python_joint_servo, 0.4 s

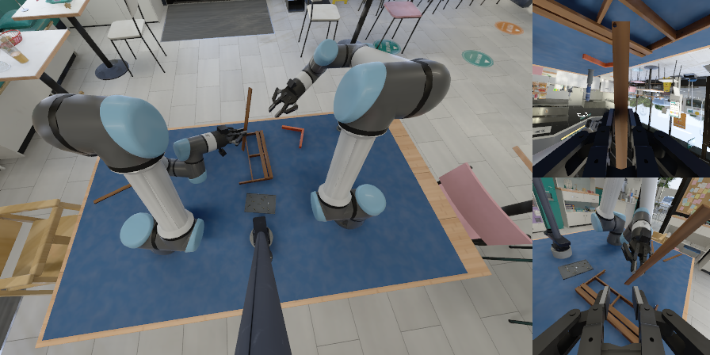R joints -3 19 92 55 42 15, 504 -130 255, -52 77 -37, 78 61 18, 32. L joints 11 21 143 225 47 -14, 458 38 185, 50 -79 -35, 82 57 -11, 18. Camera -99 -8 843, 43 -6 -90, -13 -99 0
right.servo_j([-0.054, 0.331, 1.599, 0.951, 0.735, 0.264])
right.gripper.move(0.032)
left.servo_j([0.194, 0.375, 2.494, 3.935, 0.821, -0.238])
left.gripper.move(0.018)

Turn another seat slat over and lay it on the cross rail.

right.servo_j([-0.095, 0.469, 1.452, 0.533, 0.671, 0.083])
left.servo_j([0.351, 0.626, 2.292, 4.380, 0.912, -0.034])
left.gripper.move(0.008)
